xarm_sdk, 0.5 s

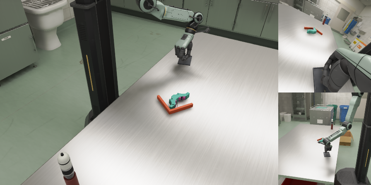R 421 139 779, 13 -10 -99, -43 -90 3, 0, tips 22 48 129, 25 64 131, 8 53 82, -13 50 73. Base. Camera 694 -1130 1542, -33 71 -63, 91 41 -1
arm.set_servo_cartesian([421.3, 139.0, 779.1, 178.1, -9.2, -25.2])
arm.set_gripper_position(0)
arm.move_thumb(22.1, 48.2, 128.5)
arm.move_index(25.0, 63.7, 130.8)
arm.move_middle(8.2, 52.8, 81.6)
arm.move_ring(-13.2, 49.6, 73.0)
base.move(0.0, 0.0, 0.0)

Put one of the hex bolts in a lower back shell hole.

arm.set_servo_cartesian([452.3, 62.5, 849.1, 178.3, -0.1, -8.5])
arm.move_thumb(22.2, 49.7, 127.7)
arm.move_index(25.0, 62.7, 130.5)
arm.move_middle(8.2, 52.8, 85.1)
arm.move_ring(-13.2, 49.3, 76.5)
